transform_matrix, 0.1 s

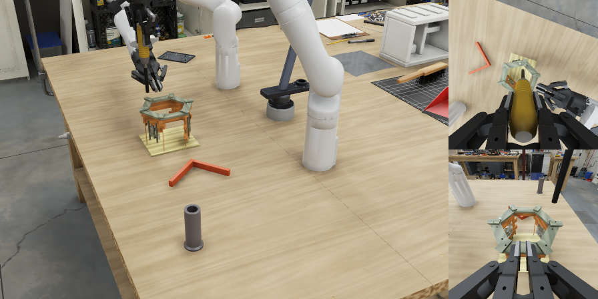R 428 -91 162, -3 91 -41, 100 3 0, 8. L 487 11 364, 0 -1 -100, 30 -96 1, 30. Camera 864 1396 827, -36 -78 -51, -91 42 0
right matrix: -0.016 0.999 -0.028 0.428 0.412 0.032 0.911 -0.091 0.911 0.003 -0.412 0.162; gripper: 0.008
left matrix: 0.955 0.296 0.000 0.487 0.296 -0.955 -0.010 0.011 -0.003 0.009 -1.000 0.364; gripper: 0.030

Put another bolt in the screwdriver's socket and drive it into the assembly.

right matrix: 0.024 0.999 -0.024 0.425 0.425 0.012 0.905 -0.123 0.905 -0.032 -0.424 0.175; gripper: 0.009
left matrix: 0.956 0.293 0.001 0.472 0.293 -0.956 -0.008 -0.023 -0.001 0.008 -1.000 0.370; gripper: 0.000
